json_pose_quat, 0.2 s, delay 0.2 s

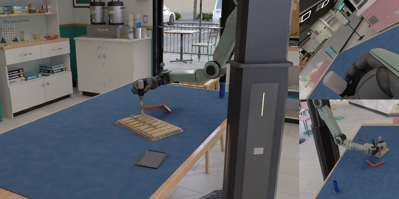R 246 512 165, -95 24 -18, 26 96 -10, 22, tips 17 35 148, 30 76 150, 8 78 150, -14 52 67. Base. Camera -1552 682 637, 95 -12 -28, -12 -99 -1
{"arm": {"position": [0.246, 0.512, 0.165], "rotation": [0.639, -0.136, -0.755, -0.047], "gripper": 0.022, "thumb": [0.017, 0.035, 0.148], "index": [0.030, 0.076, 0.150], "middle": [0.008, 0.078, 0.150], "ring": [-0.014, 0.052, 0.067]}, "base": [0.000, 0.000, 0.000]}

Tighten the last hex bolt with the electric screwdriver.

{"arm": {"position": [0.247, 0.511, 0.158], "gripper": 0.008, "thumb": [0.024, 0.075, 0.132], "index": [0.028, 0.056, 0.143], "middle": [0.007, 0.059, 0.141]}}
